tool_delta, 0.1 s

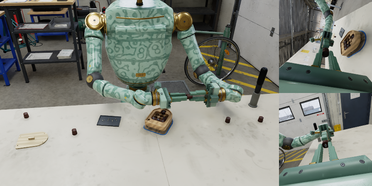R 211 590 911, 99 0 11, 11 0 -99, 18. L 253 590 916, -99 0 -11, 1 100 0, 20. Camera 756, 0 53 85, 100 0 0

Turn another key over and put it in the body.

R499500504500500500489 L500500500500500500494
